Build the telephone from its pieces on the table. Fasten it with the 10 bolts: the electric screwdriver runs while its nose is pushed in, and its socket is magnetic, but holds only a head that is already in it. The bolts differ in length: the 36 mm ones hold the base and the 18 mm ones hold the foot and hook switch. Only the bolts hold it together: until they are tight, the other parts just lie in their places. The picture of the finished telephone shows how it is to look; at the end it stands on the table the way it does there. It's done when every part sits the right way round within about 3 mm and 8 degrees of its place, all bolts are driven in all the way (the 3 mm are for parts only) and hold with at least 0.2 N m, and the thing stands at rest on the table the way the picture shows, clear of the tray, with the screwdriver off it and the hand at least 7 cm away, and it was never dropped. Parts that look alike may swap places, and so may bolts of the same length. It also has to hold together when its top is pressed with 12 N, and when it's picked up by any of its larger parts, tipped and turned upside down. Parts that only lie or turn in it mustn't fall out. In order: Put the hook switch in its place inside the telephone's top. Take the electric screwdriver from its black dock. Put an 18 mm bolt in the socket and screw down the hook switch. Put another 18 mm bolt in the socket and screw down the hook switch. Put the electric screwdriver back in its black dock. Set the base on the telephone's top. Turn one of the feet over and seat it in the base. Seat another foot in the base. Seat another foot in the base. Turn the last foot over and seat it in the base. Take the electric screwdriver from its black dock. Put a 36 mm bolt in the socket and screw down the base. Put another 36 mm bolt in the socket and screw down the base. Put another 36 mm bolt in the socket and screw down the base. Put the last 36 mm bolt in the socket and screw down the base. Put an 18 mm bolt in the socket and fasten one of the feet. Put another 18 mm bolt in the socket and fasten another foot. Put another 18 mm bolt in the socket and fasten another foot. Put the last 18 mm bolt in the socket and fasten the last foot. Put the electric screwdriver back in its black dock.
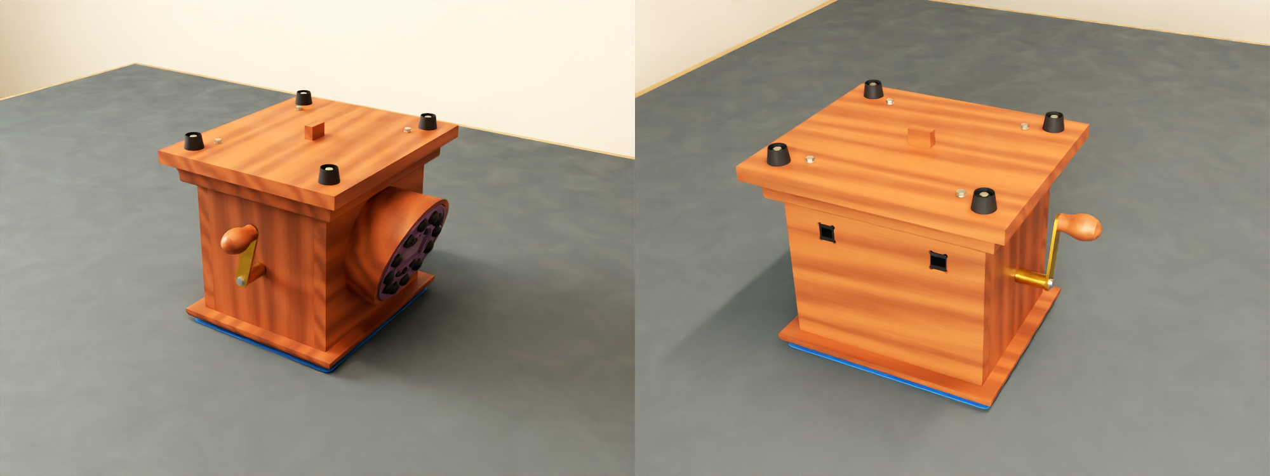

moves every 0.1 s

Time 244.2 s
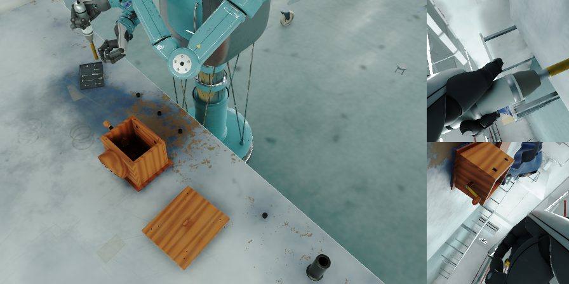C553 R401702490418518446555500416000t517541606i519554608m507544568e411702605 L397662471469538413595509470000t564403578i521470575m505471563e476683462

hold
hold
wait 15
Rt501501500
hold
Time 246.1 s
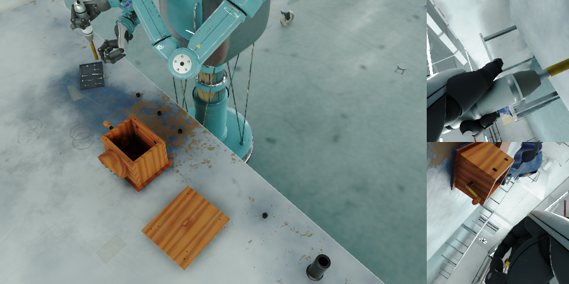C553 R401702490418518446555500416000t518540606i519554608m507544568e411702605 L397662471469538413595509470000t564403578i521470575m505471563e476683462

hold
hold
hold
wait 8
R500500498500501500500
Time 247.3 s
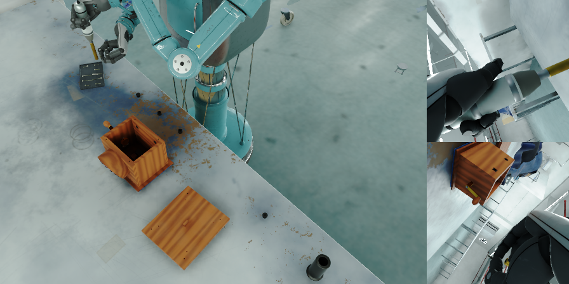C553 R401702490418518446555500416000t518540606i519553608m507544568e411702605 L397662471469538413595509470000t564403578i521470575m505471563e476683462

R499500495500503500500
R499499491500504500500
R498499488501506500500
R498498486500506500500
